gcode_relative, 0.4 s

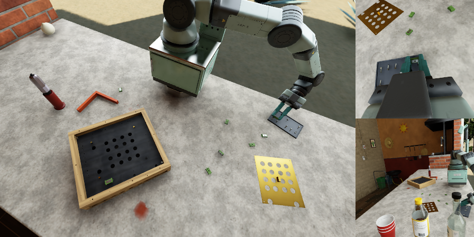R -18 508 31, 75 -24 -62, -30 -95 0, 22. Camera 604 231 644, -51 -19 -84, -44 89 6

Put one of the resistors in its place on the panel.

G91 G1 X1.7 Y6.4 Z23.7 A-5.5 B6.5 C6.1 S12.1
